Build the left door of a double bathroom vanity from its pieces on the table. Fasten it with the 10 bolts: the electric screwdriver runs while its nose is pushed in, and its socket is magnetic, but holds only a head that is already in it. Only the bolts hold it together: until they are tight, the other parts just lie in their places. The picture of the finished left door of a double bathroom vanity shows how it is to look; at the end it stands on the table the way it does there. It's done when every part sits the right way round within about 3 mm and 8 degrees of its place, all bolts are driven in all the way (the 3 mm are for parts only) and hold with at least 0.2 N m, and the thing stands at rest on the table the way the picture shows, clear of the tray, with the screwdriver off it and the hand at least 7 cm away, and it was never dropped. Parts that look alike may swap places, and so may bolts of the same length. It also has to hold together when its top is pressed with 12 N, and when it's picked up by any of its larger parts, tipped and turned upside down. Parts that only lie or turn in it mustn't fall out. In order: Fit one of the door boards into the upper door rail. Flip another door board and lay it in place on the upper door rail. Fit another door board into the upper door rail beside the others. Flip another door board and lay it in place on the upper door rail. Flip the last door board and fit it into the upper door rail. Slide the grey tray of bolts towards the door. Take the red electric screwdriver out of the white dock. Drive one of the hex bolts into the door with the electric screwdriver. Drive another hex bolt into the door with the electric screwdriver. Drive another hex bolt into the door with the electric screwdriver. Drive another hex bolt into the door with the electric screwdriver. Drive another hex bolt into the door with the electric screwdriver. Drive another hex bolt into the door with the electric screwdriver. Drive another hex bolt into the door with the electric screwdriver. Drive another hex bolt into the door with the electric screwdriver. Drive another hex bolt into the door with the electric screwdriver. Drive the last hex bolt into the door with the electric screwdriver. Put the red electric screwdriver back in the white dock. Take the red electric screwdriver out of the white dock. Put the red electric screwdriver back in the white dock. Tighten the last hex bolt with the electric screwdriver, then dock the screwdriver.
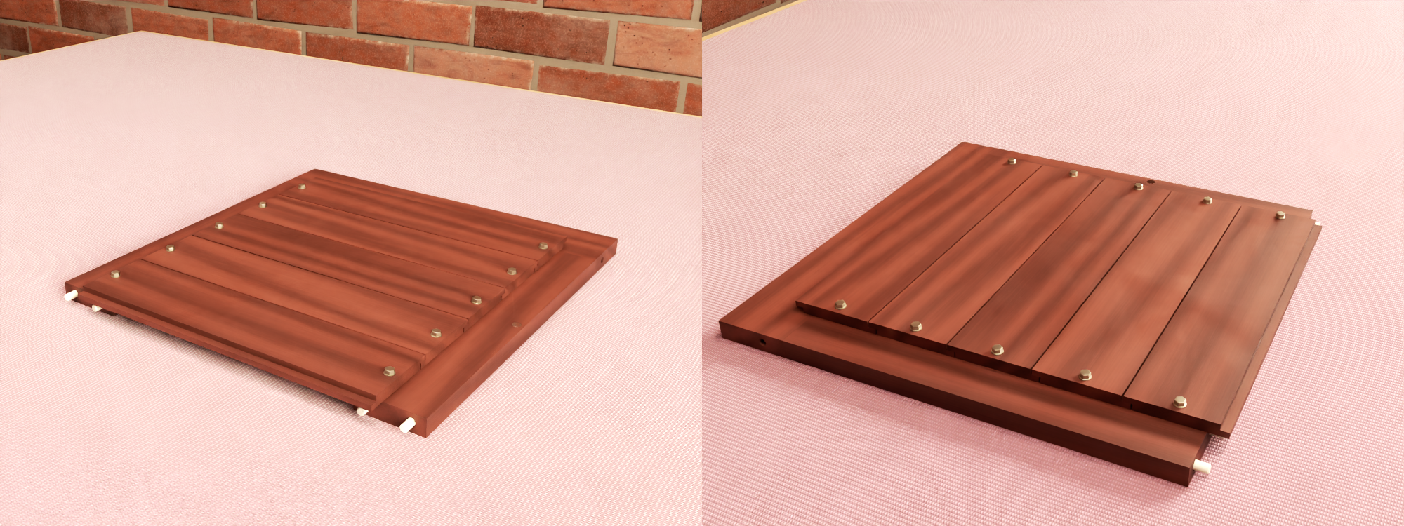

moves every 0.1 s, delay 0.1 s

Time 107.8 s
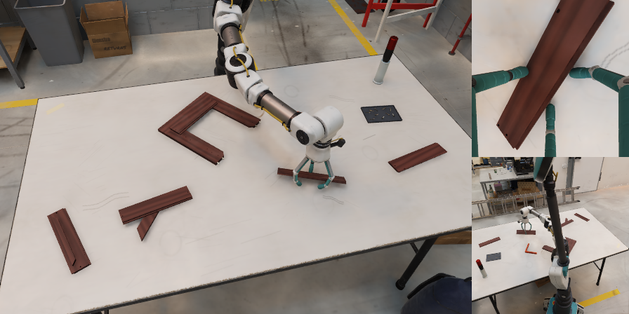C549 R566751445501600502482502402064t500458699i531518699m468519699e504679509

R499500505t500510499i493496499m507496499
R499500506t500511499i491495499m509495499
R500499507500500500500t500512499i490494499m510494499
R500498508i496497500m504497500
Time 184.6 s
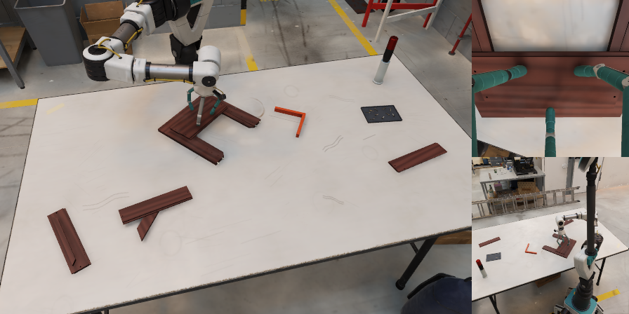C549 R464745524483598513409490460079t500454700i539523699m460523699e389668504

R500501499
Ri503500501
hold
R500500500i504500501
Ri505500501
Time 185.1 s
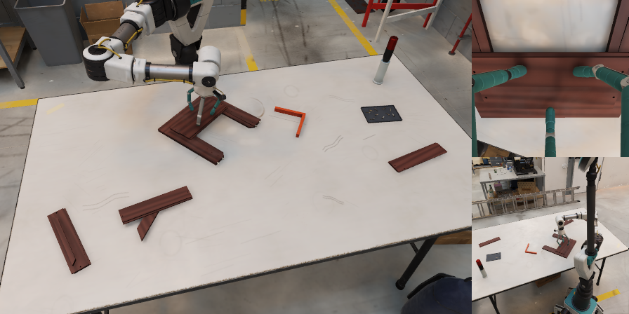C549 R464745523483598513409489460078t500453700i538522699m460523699e389668504

hold
Ri506501501
R500501501i507501501
hold
Rt500500499i507501500
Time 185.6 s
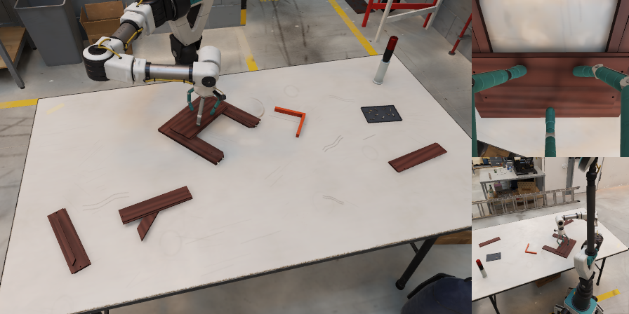C549 R464745523483598513409489461078t500453700i538522700m460523699e389668504

Ri507502500
Ri508502500e499536501
R500500501t500500501
R499498501
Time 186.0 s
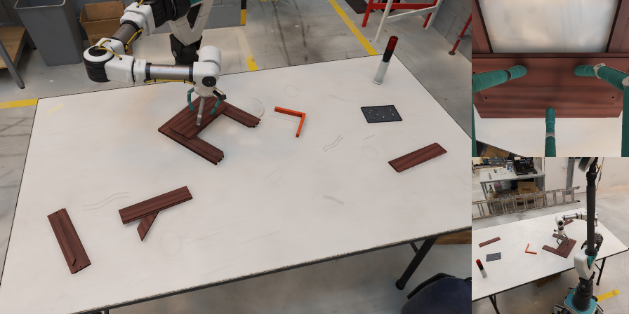C549 R465745523483598513409489460080t500453699i541524699m460523699e390674504

R499494500i505500501
R499488501
R500483502i501500501
R500484503i496499500
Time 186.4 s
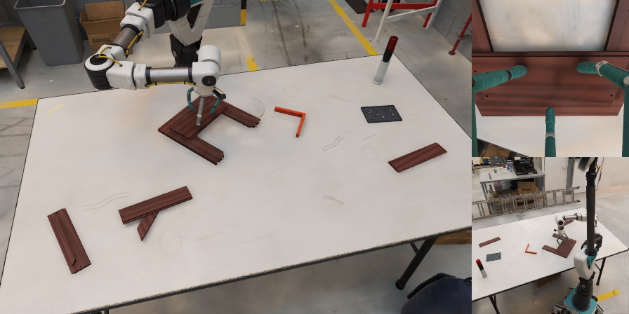C549 R464743523483598513409489461083t500454700i546524700m460523699e389677504

Ri495499500
hold
R500498501
hold
Ri499500499
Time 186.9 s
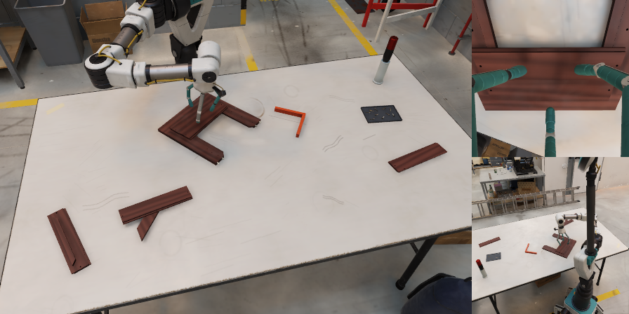C549 R464740523483598513409489460079t500454700i540523699m460523699e390676504

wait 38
R500500501
R502505501
R503510501
R503512502
R502511502
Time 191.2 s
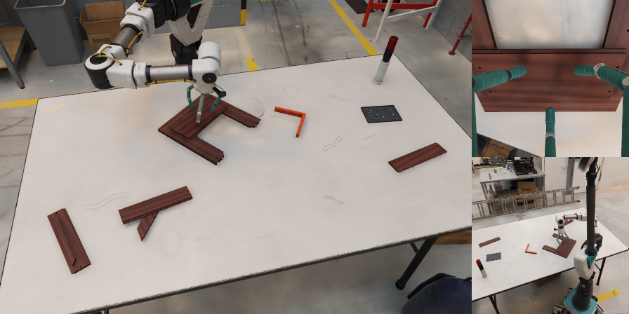C549 R465741523483598513409489460079t500454700i540523699m460523699e390676504

hold
hold
R501500501
hold
